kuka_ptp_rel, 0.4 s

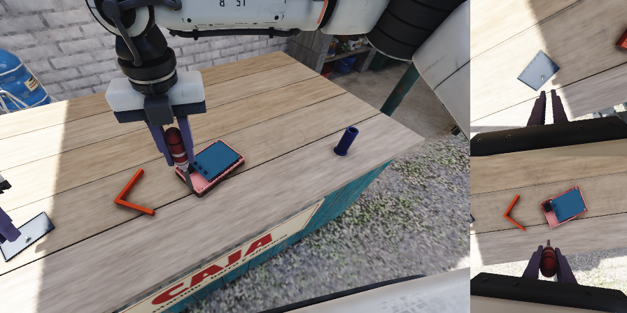R joints 108 5 -95 85 -72 89 79, 426 42 250, 1 -1 -100, -1 -100 1, 30. L joints 92 62 -112 71 -79 90 7, 414 486 75, -32 -1 -95, 1 -100 1, 14. Torso joints 352. Base. Camera 146 -15 557, 64 -13 -76, -20 -98 0

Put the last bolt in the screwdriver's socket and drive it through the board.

R: PTP_REL {A1 -0.05, A2 -1.10, A3 0.04, A4 1.12, A5 -0.04, A6 -0.62, A7 2.13}
R: GRIP(0.5)
L: PTP_REL {A1 -6.93, A2 -11.19, A3 -0.67, A4 -20.79, A5 4.12, A6 5.13, A7 -9.80}
L: GRIP(7.6)
